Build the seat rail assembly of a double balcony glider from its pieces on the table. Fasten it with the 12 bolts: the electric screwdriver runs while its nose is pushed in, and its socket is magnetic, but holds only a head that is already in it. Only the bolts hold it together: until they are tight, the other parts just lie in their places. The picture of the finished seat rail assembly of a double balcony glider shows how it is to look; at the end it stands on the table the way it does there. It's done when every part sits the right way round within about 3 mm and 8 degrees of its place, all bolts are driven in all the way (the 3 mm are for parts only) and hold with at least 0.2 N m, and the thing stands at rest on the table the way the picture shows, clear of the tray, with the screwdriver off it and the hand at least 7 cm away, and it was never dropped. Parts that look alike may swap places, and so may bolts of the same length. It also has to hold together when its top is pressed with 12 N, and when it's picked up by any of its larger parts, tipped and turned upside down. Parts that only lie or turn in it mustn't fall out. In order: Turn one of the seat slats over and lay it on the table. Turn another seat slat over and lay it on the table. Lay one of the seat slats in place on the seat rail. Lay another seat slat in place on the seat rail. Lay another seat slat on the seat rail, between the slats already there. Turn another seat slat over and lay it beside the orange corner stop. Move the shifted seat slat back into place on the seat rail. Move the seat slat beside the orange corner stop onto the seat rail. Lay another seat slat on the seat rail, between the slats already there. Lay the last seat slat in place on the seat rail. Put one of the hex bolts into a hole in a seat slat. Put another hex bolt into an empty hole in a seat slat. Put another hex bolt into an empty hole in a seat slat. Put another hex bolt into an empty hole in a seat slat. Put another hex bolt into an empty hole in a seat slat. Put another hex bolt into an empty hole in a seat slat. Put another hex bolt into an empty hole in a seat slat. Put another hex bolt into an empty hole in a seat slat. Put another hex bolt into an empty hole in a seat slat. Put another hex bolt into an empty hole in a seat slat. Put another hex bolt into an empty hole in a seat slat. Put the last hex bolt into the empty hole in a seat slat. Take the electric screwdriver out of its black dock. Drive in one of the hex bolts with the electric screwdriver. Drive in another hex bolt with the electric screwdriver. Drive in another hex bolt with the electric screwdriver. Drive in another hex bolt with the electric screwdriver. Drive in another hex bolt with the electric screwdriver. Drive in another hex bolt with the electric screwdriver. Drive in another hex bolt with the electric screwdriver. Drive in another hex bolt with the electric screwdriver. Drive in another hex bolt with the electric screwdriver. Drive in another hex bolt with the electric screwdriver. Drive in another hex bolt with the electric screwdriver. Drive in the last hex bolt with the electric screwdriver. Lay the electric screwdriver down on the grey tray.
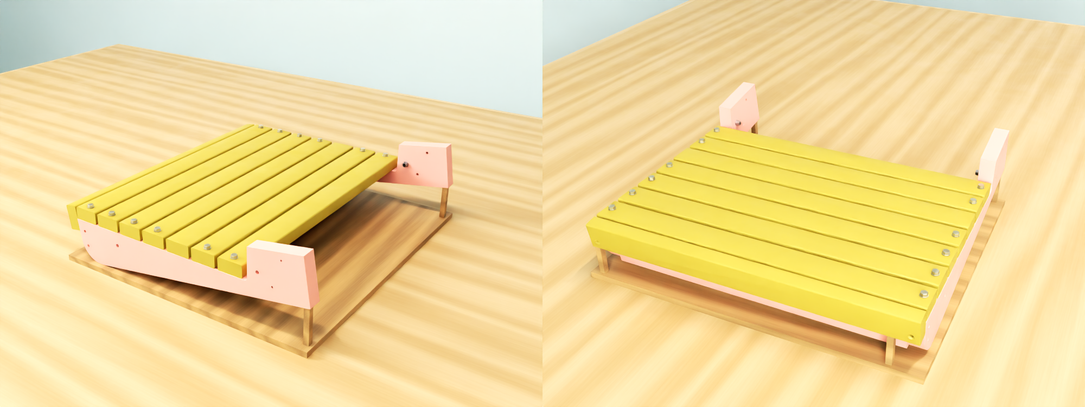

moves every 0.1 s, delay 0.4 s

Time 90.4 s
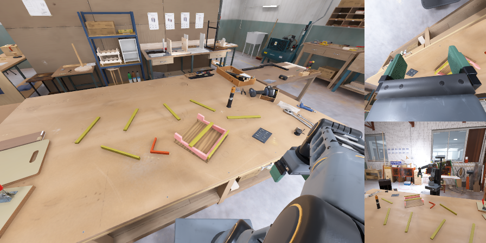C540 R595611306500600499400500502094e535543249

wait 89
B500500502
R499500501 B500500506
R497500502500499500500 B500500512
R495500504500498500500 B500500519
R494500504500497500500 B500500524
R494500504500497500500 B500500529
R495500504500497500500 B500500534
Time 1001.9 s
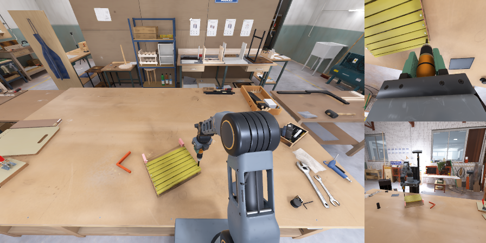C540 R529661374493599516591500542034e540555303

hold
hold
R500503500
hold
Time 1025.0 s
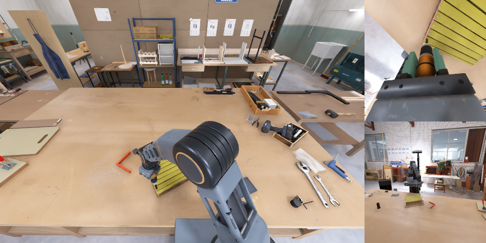C540 R463662336485599508543500590034e515554289

R500504500
hold
R500504500
hold
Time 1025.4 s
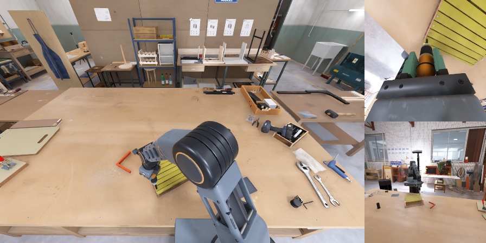C540 R463662336485599508544499590034e514554289

R501505500
hold
R500499500
hold
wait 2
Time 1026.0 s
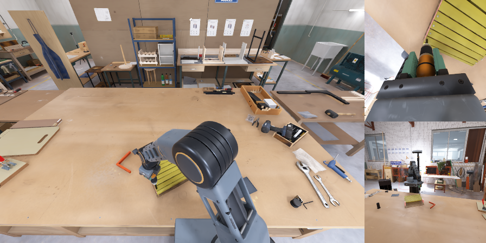C540 R463662336485599508544500590034e514554290

hold
hold
hold
R501501500
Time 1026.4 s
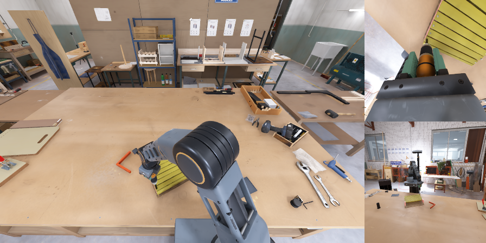C540 R463661336486599508544499590034e515554289

R501499500
hold
hold
hold
hold
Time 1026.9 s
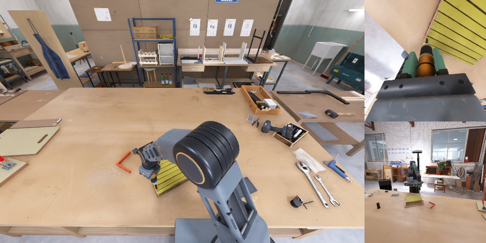C540 R463661336485599508544500590034e515554289

hold
hold
hold
hold
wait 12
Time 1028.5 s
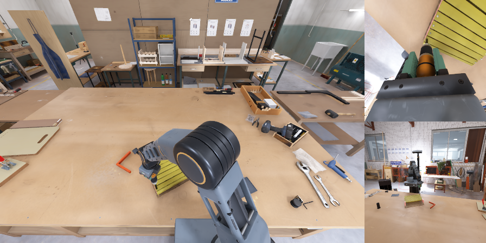C540 R463661336485599508544500590034e515554289

hold
hold
hold
hold
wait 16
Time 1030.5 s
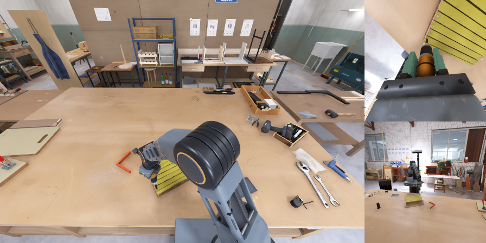C540 R463661336485599508544500590034e515554289

R501497500
R501491500
R500488501
R498491505
R495496509500501500500
R493498513
R493498513500501501500
R495499510
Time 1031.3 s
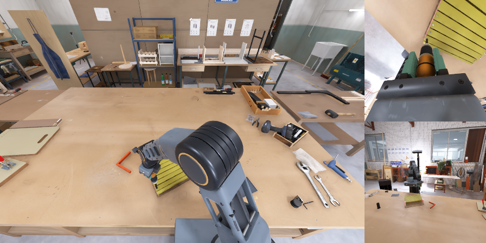C540 R463658336486599508544499590034e516553288

R497500507501501500500
R498501503
hold
R500500500
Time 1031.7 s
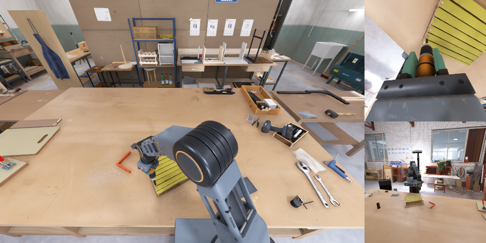C540 R461658341486599508545500589034e514555290

R500500500
R500501500
R500501500
R500502500
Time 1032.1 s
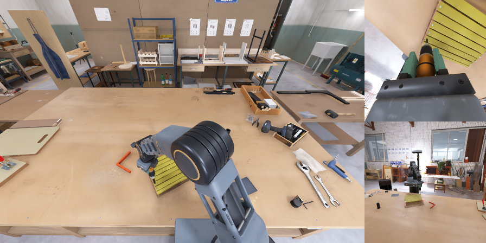C540 R460658343486599509546499589034e514556292

R500503500
R500505500
R500505500
hold
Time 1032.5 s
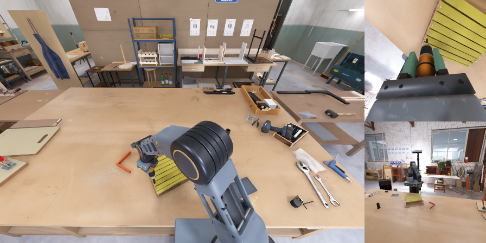C540 R460659343486599508546499589034e513556292

R500502499
R501499499
hold
R500500500
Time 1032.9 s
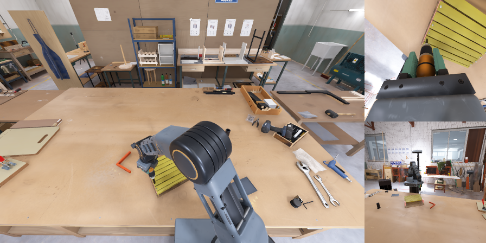C540 R460660343486599508546499589034e513557292

hold
hold
hold
hold
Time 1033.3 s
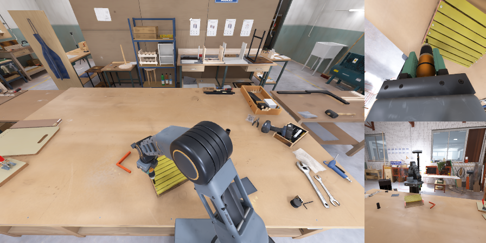C540 R460659343485599508546499589034e513556292

hold
hold
hold
hold
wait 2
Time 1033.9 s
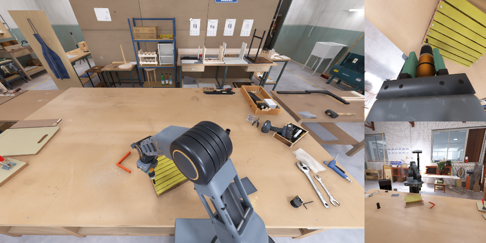C540 R460659343486599508546499589034e513556292

hold
hold
hold
hold
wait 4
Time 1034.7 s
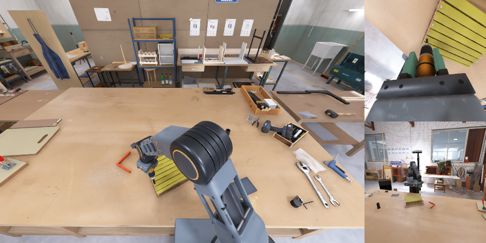C540 R460659343486599508546499589034e513556292

hold
R500501500
R500502500
hold
R500503500
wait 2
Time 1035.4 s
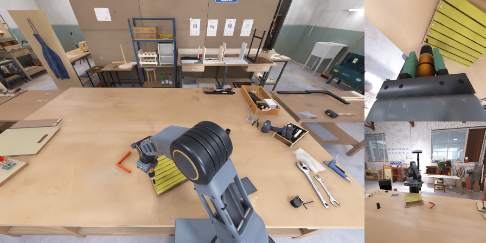C540 R460659343486599508546499589034e513556292

hold
R501502500
hold
R500503501
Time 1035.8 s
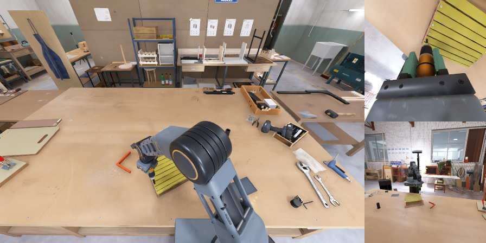C540 R460660343486599508546499589034e513556292

hold
hold
hold
hold
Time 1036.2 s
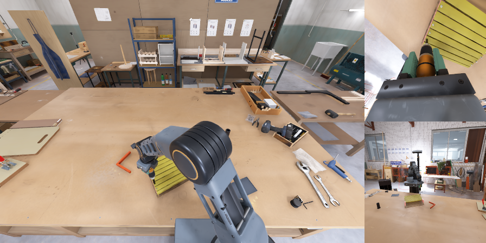C540 R460660343485599508546499589034e513556292

R500503500
hold
hold
hold
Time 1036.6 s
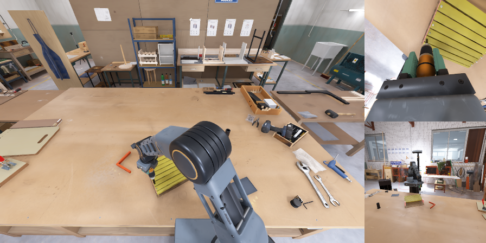C540 R460660343486599508546499589034e513557292

hold
R501503500
hold
hold
